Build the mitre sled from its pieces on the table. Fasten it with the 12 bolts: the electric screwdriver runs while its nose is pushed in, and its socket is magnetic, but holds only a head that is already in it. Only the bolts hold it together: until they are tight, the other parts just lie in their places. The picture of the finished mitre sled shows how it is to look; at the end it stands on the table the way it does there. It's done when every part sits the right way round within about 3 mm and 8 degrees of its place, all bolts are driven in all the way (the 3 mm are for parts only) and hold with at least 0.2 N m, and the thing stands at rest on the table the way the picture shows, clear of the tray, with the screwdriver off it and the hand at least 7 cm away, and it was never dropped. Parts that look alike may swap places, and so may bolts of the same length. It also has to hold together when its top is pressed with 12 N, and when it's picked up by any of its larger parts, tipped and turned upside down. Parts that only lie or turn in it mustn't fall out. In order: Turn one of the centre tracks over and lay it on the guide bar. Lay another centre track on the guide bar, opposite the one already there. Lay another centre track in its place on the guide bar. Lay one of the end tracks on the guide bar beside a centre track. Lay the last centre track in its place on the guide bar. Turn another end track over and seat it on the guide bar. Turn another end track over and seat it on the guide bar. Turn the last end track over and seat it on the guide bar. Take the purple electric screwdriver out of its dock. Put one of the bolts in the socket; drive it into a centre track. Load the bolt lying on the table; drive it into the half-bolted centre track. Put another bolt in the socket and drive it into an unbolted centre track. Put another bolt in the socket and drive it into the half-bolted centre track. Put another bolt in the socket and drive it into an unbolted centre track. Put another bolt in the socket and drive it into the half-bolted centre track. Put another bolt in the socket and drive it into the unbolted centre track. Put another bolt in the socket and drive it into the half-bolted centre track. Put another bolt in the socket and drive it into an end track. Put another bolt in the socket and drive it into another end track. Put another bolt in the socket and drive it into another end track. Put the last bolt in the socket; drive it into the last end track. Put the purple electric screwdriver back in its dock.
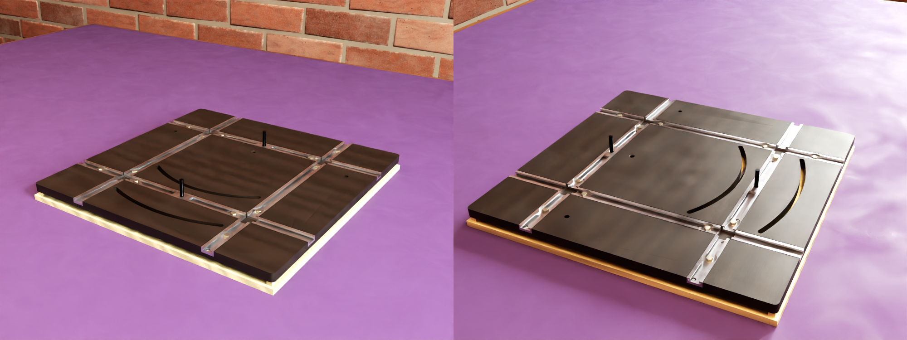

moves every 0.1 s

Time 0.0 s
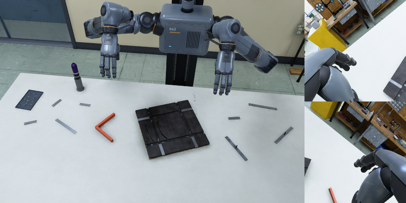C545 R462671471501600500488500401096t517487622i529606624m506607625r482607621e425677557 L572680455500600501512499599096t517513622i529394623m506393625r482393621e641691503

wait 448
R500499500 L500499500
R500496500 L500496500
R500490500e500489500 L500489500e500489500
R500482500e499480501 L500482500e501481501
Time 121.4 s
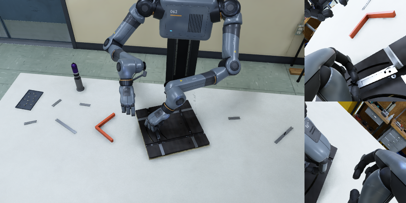C545 R477731459501600499503499400009t517528607i526565609m506544575r487540567e446710565 L505757454500600501591499542001t517468608i525444609m506456571r487460563e602705512

hold
hold
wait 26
L500500500
L500501500500499500500
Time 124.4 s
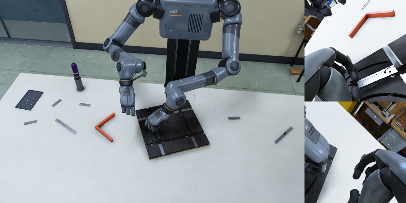C545 R477731459501600499503499400009t517528607i526565609m506544575r487540567e446710565 L505757454500600501591499542001t517468608i525444609m506456571r487460563e602706513

L500503500501499500500
L500504500502499500500
L500504499
L501505499501499500500
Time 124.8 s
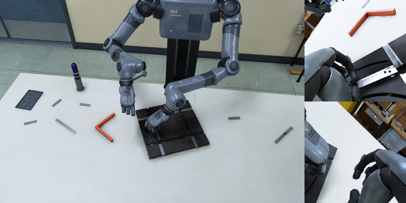C545 R477731459501600499503499400009t517528607i526565609m506544575r487540567e446710565 L505759453500600503590498543001t517468608i525444609m506456571r487460563e601706513

L500505500501499501500
L500505501t500499499
L500505501
L500505501
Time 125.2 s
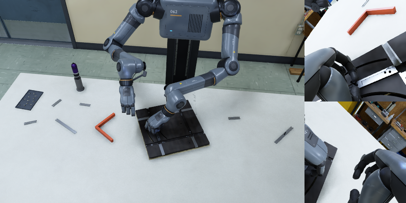C545 R477731459501600499503499400009t517528607i526565609m506544575r487540567e446710565 L505761454500600503590499544002t517468608i525444609m506456571r487460563e601706513

L500505500t500497499i500502499
L500504500
L500499500
Lt500498500i500503498
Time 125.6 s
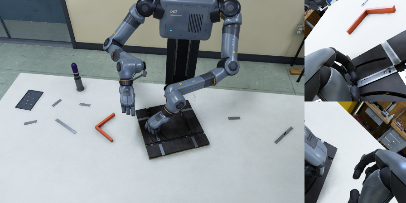C545 R477731459501600499503499400009t517528607i526565609m506544575r487540567e446710565 L505762454500600503590499544001t517467607i525444610m506456571r487460563e600707513

L500499500
hold
hold
hold
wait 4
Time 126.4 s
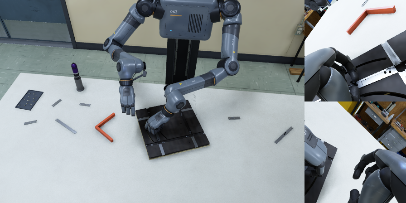C545 R477731459501600499503499400009t517528607i526565609m506544575r487540567e446710565 L505762454500600503590499544001t517468608i525444609m506456571r487460563e601707514

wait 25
Lt501497499
hold
hold
hold
hold
L501501500t500499500i500501500
Lt500501500i500499500
hold
